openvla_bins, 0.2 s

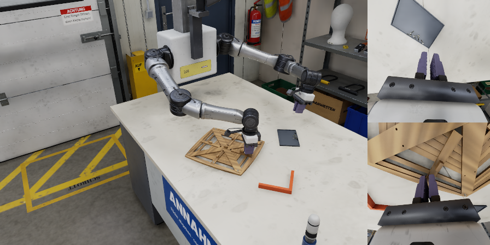R 305 131 1425, 6 86 51, -5 -51 86, 6. L 582 -65 1542, -19 87 45, -23 -49 84, 12. Base. Camera 896, -6 -86 -51

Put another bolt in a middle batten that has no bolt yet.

129 130 129 128 128 128 0 128 128 128 128 128 128 32 128 128 128
